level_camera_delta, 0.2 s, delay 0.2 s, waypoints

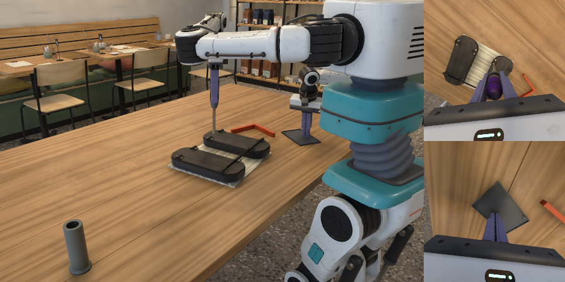R 387 548 1327, 11 97 19, -87 0 50, 2. L 8 360 1209, -1 100 0, -7 0 100, 32. Base. Camera 565, 0 40 92, 100 0 0

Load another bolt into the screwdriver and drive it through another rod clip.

R498474498500500500499 L500499500500500500468 B500500500
